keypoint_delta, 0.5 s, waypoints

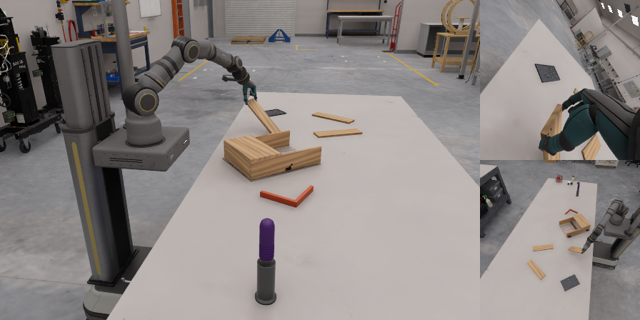R 50 466 1803, 11 99 -9, 65 -1 76, 38, tips 13 5 105, 12 74 106, 5 38 53. Base. Camera 607, 0 40 92, 100 1 0

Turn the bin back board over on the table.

R491409509494502525473502500t500511500i501490500m500500500
